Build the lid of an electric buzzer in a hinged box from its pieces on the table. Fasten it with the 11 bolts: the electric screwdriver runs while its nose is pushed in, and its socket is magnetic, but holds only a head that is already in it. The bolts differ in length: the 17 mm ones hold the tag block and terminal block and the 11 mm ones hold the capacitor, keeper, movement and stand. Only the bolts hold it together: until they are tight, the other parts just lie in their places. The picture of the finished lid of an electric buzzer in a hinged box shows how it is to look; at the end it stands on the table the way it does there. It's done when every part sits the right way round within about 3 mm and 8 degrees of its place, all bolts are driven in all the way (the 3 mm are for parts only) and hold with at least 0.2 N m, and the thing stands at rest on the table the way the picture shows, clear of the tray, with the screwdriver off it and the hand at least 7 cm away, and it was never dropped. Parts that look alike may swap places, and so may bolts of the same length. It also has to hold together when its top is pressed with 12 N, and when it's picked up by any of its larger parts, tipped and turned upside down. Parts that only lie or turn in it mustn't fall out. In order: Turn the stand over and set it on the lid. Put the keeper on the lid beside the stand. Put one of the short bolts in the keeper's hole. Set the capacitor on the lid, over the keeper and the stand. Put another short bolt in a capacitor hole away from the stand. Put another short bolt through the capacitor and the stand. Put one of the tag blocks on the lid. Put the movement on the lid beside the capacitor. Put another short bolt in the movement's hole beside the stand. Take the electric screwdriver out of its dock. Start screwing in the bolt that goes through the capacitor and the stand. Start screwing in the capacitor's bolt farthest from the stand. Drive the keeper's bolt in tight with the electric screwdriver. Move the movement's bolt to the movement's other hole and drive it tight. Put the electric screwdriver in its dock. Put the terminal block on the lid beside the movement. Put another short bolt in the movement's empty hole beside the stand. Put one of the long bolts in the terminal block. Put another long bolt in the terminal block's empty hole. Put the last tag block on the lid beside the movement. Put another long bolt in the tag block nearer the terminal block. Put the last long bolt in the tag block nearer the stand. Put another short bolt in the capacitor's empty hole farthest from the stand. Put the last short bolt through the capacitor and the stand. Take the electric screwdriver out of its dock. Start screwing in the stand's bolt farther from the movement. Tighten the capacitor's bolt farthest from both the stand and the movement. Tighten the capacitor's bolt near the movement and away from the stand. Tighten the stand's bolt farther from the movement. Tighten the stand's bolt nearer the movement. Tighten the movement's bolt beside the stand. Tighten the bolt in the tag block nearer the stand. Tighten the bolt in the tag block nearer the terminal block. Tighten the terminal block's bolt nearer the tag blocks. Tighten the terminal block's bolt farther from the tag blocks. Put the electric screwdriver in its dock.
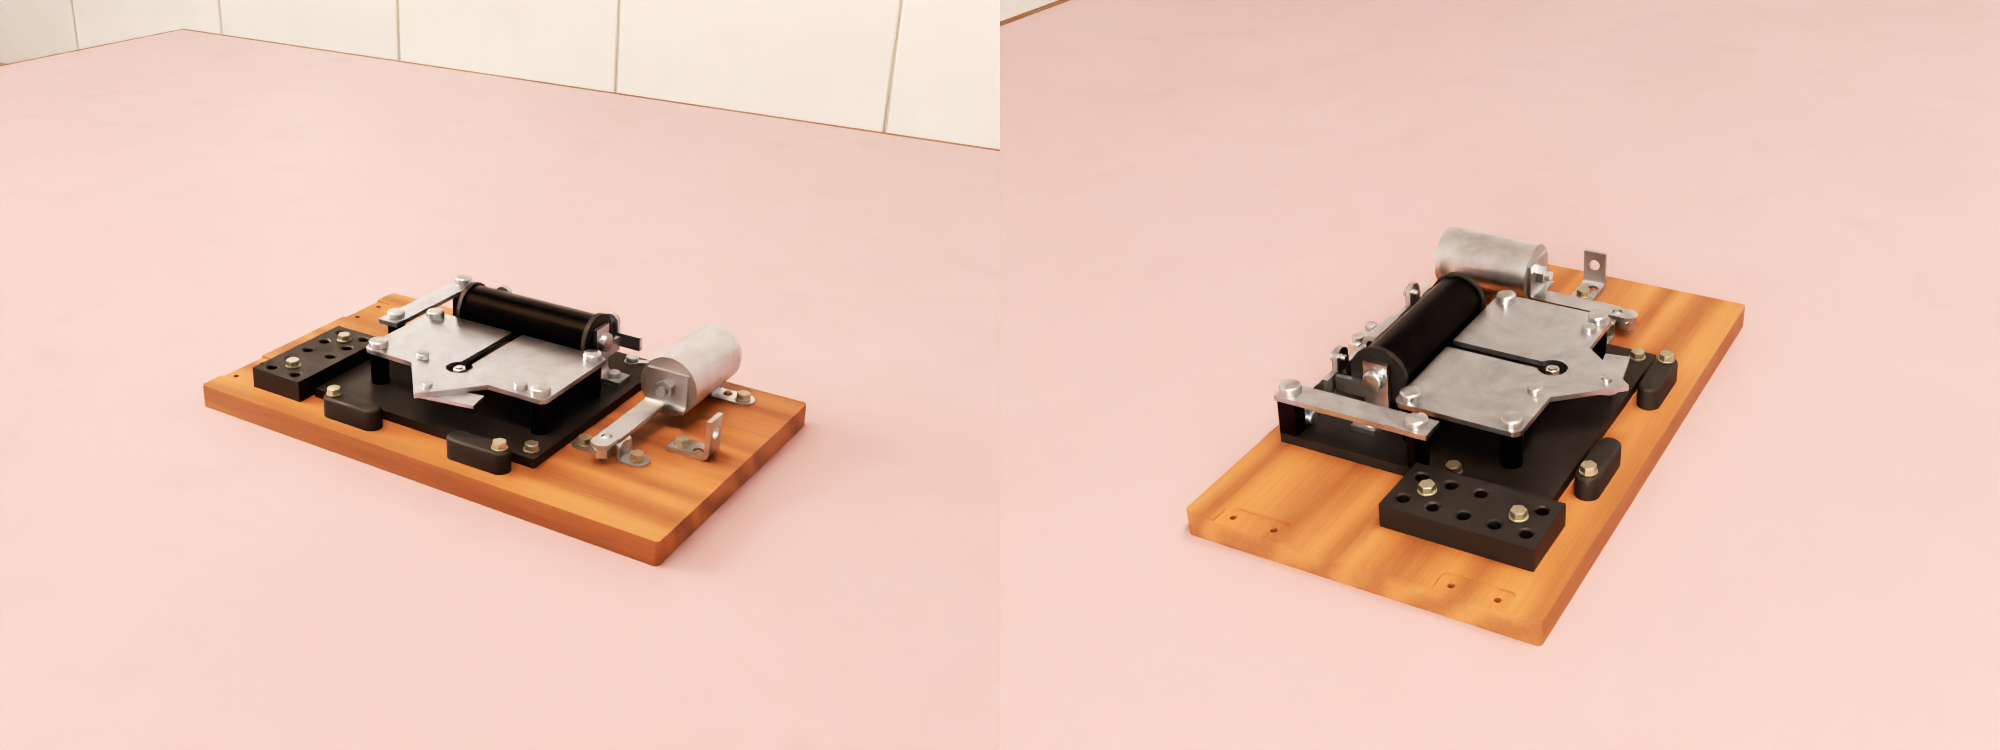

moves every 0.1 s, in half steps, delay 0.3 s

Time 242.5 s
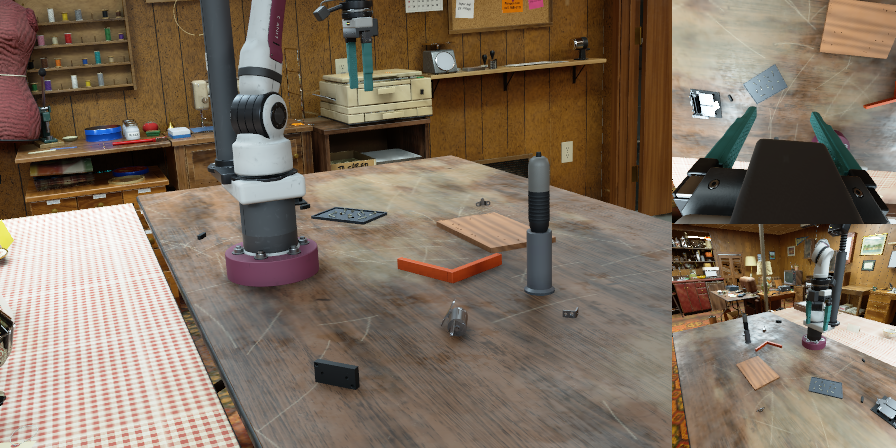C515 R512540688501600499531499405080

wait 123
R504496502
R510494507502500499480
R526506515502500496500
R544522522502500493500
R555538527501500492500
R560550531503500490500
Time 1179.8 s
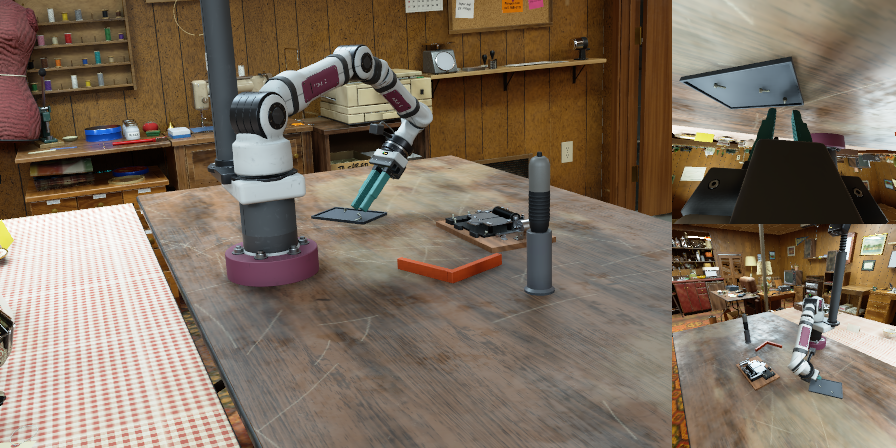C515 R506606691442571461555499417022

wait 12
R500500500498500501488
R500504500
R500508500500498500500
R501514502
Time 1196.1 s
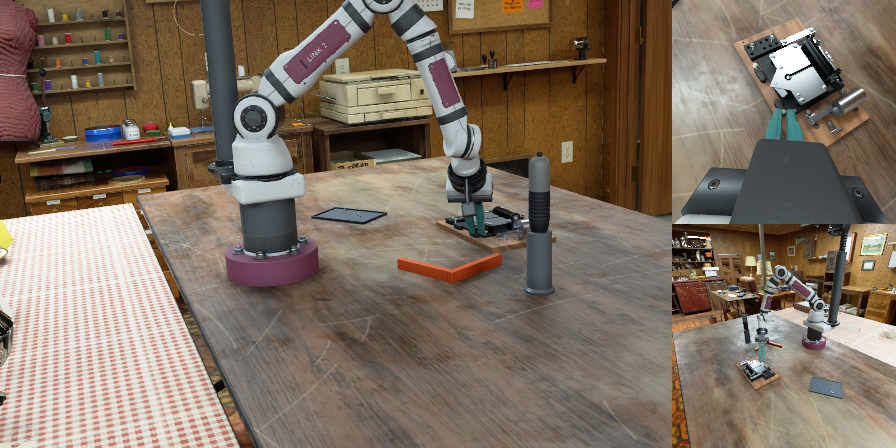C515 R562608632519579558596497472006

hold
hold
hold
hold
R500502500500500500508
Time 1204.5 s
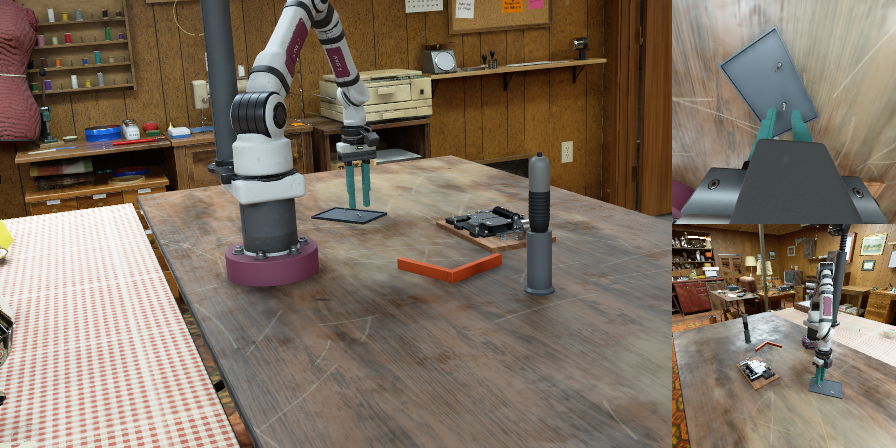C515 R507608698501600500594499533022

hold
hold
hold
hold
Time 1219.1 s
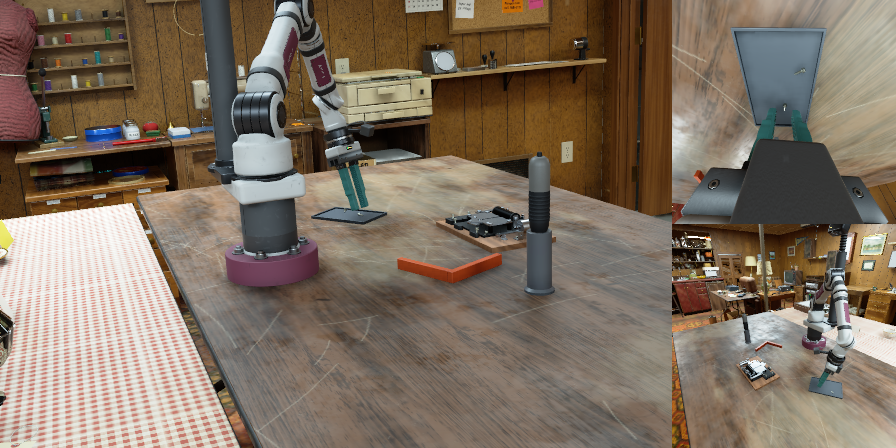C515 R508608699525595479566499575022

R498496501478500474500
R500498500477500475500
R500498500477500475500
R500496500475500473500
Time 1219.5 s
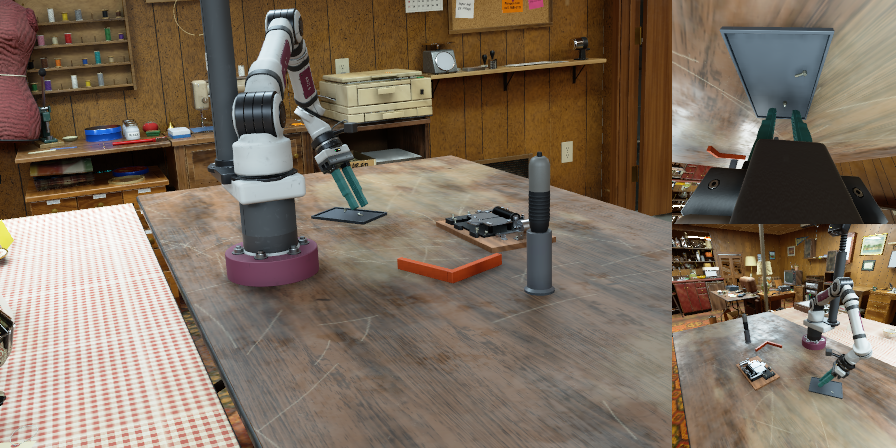C515 R508607699542583464566499575022

R500496503477498472500
R500498503478498474500
R501500502479500475500
R502500499483500480500
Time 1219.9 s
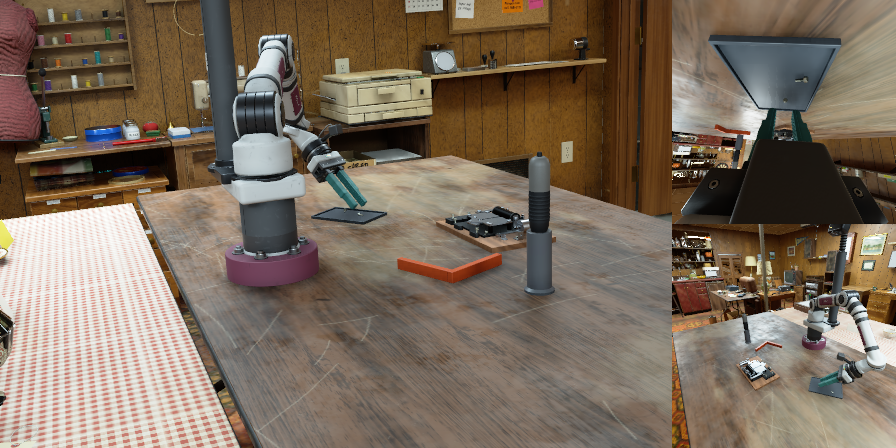C515 R507607699557566450566500575022

R502498499485500483500
R500498500489500488500
hold
R500500500498498497500
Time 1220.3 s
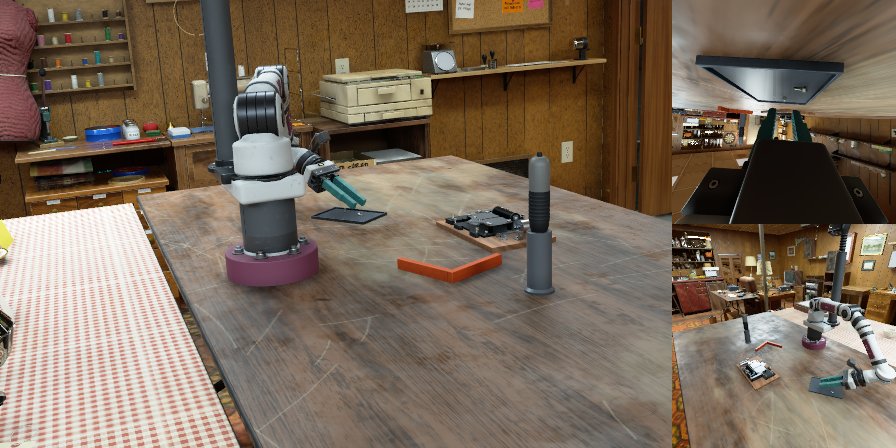C515 R507606700567547442566499575022

hold
hold
hold
hold
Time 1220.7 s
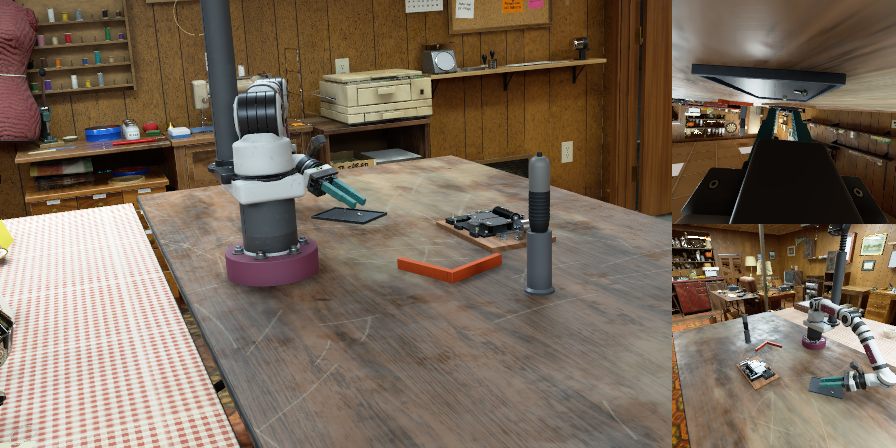C515 R507606700569540440566499575022

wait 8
R500500500500500500488
R500504500
R502508499
R502514499
R502518499
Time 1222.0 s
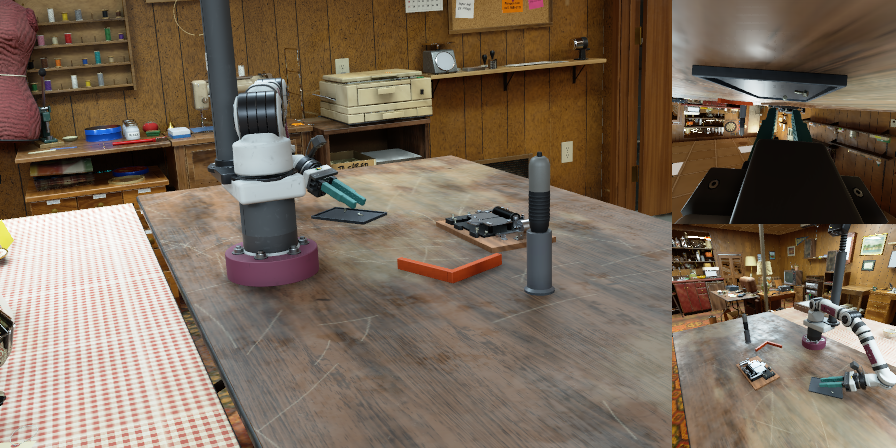C515 R507606700570539440566499575019

R500518500
R500516500
R500512500
R498506501
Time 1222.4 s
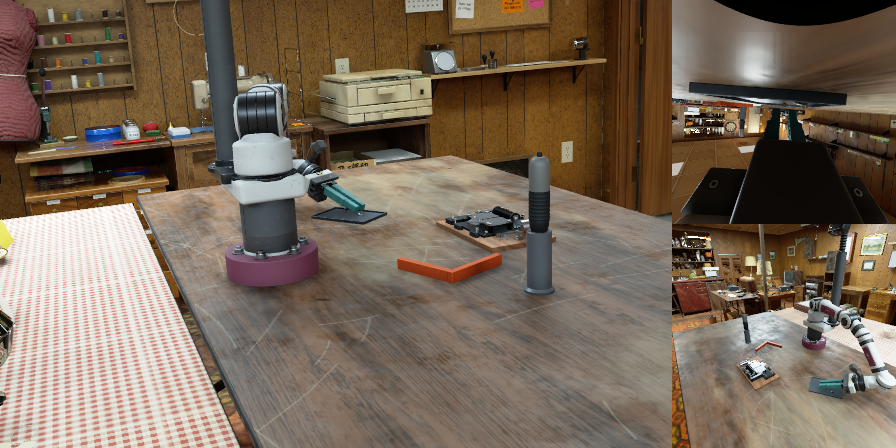C515 R507609700570539440566499575010

hold
R500504500
R502504499500500500496
hold
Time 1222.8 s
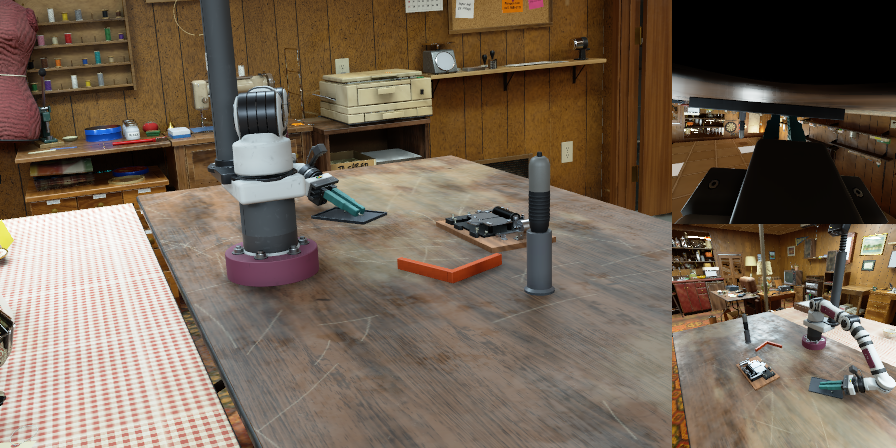C515 R507611700570539440566499575010

R500504500
hold
hold
hold
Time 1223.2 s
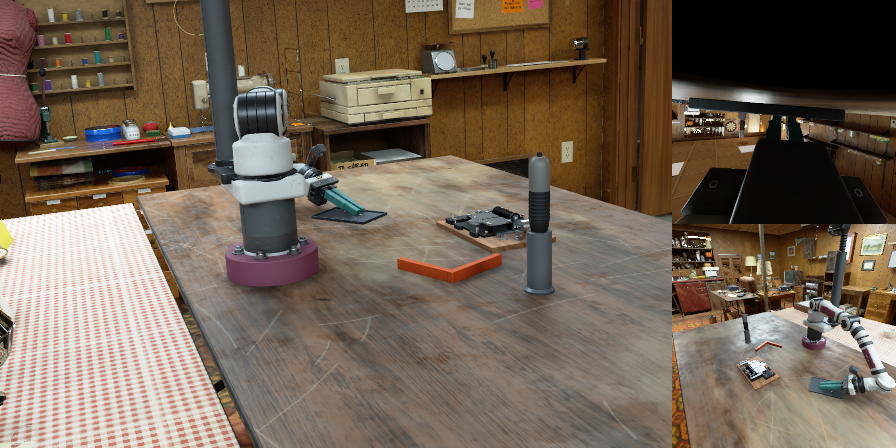C515 R507611700570539440566499575007

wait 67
R500500500
R500492500
R502472499
R502450499501500502500
R503428498
R505412496501502502500
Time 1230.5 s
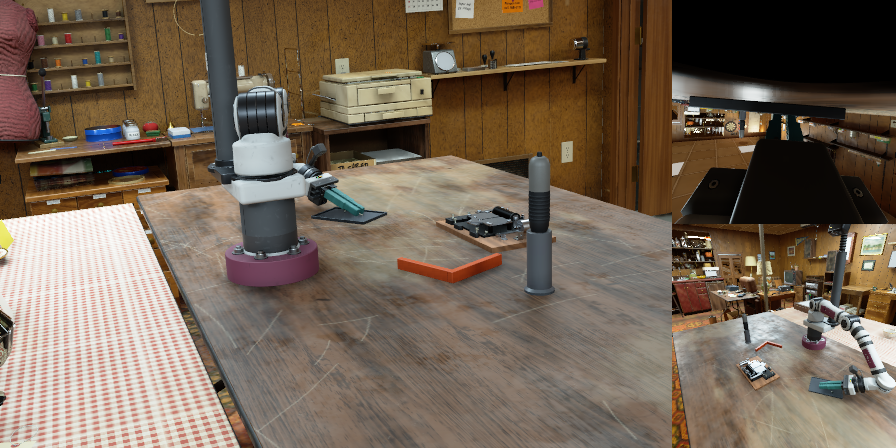C515 R507610700570539440566499575006

R508404491504502502500
R514404485505502504500
R519408481506504505500
R523410478508504507500
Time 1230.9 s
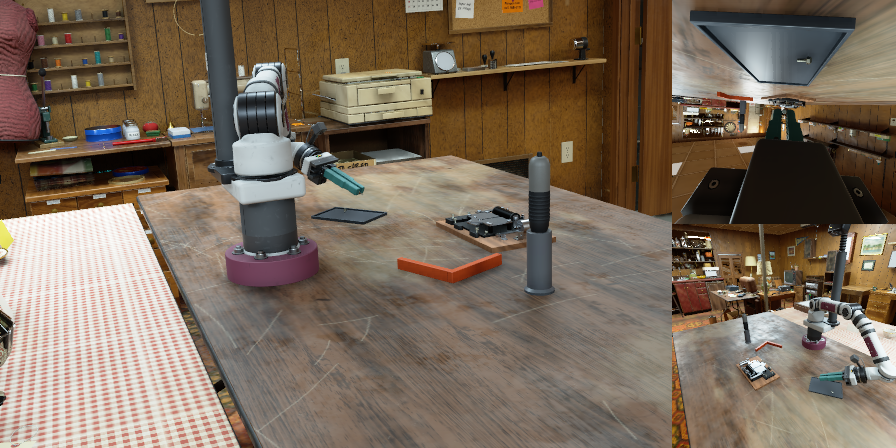C515 R508598699570540440565499576006

R527416475510506507500
R533420474512506509500
R540428470515506511500
R550436463518508514500
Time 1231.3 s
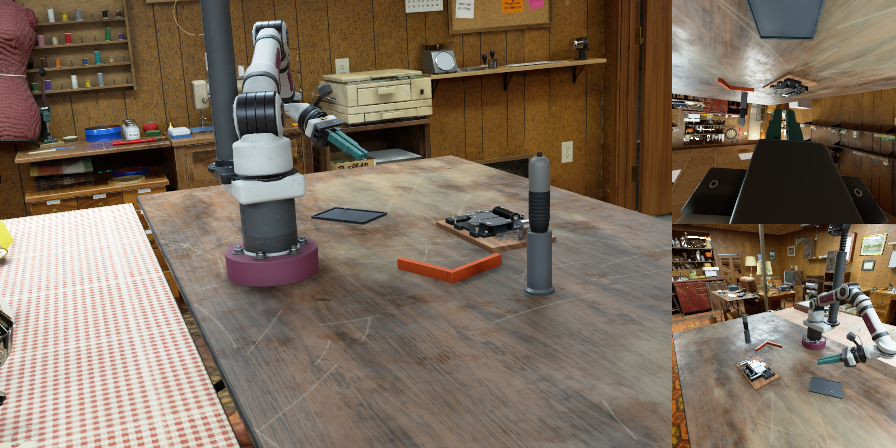C515 R512576695566547442567497575006

R557442456521508515500
R560448453522508516500
R564458453523508518500
R568466455526508518500
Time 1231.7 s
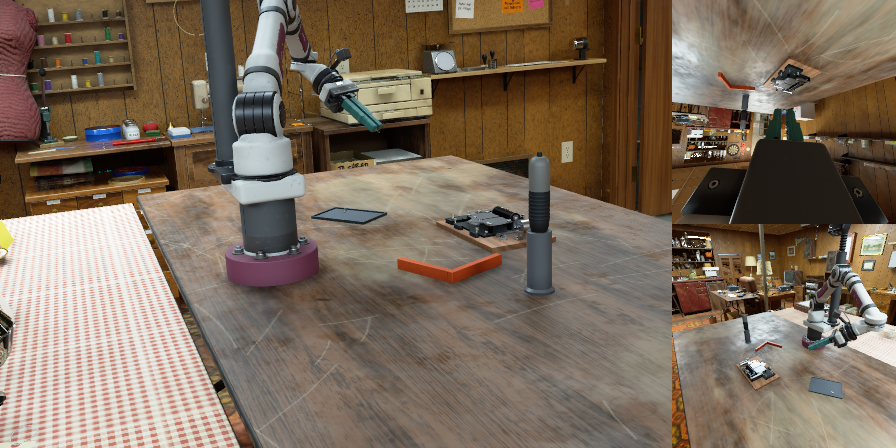C515 R521560689559560446570495571006

R572478452527510520500
R575490450527510520500
R574502448527508517500
R571510445527508517500
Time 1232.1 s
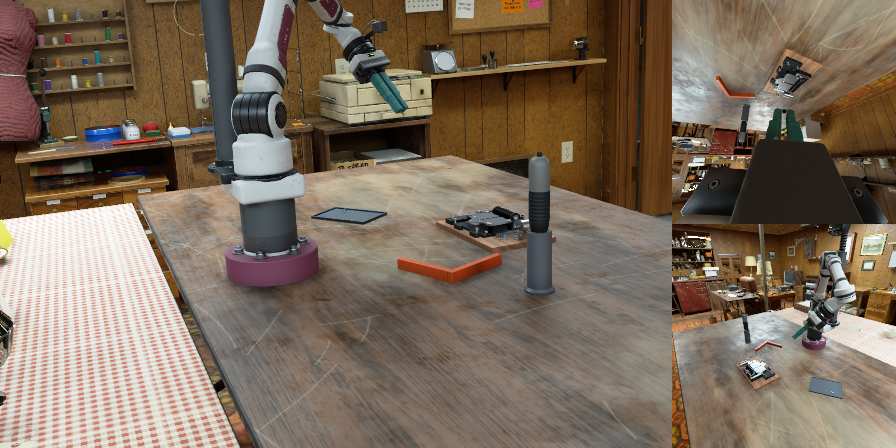C515 R534551679547577456575492566006

R570518443526508518500
R570524443525508517500
R567530443525506517500
R566534444523506515500
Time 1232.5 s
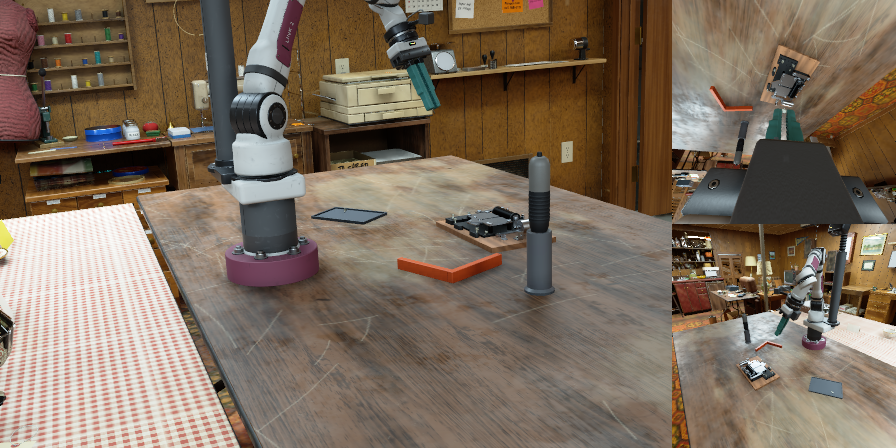C515 R548551669534589468580491559006

R563538444521506515500
R563542444519506513500
R561548448519506513500
R559552452519506513500
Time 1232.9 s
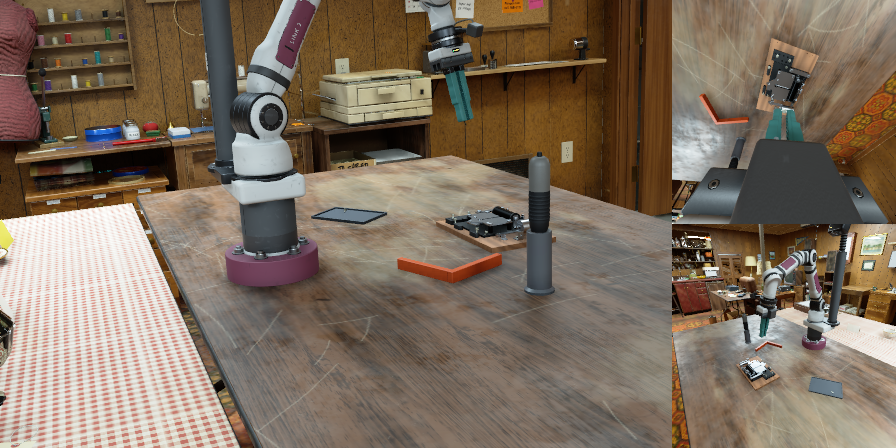C515 R564558655517598487585492552006

R556556451518506511500
R555560450516506508500
R550564453514504509500
R545568457513504508500
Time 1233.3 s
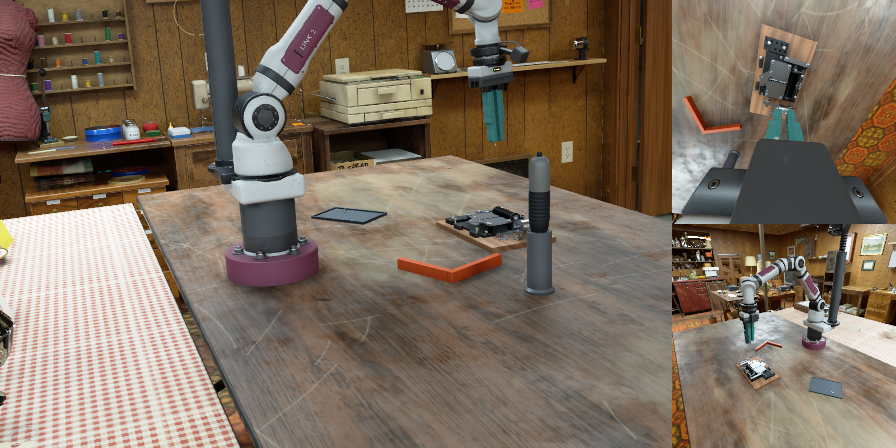C515 R577568644506600501588495547006

R542578459512504506500
R540586463511504505500
R530588470508504504500
R519584479505502504500
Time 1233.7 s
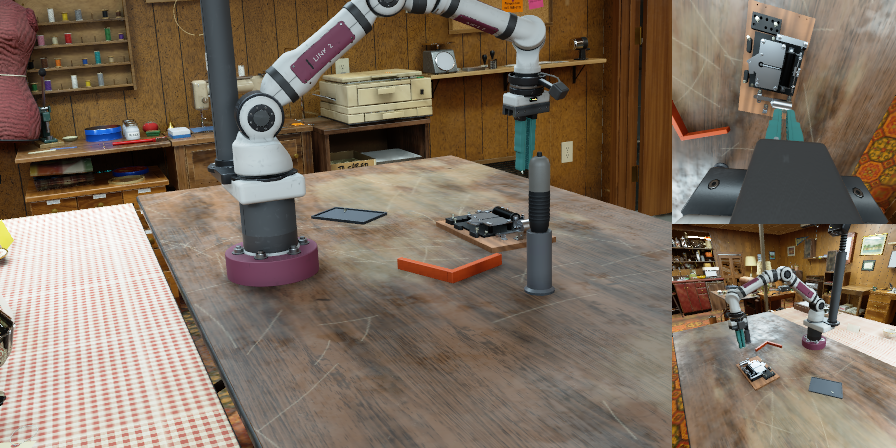C515 R587579635499599511590496544006

R511570487504500502500
R506556495
R503538498
R502522499
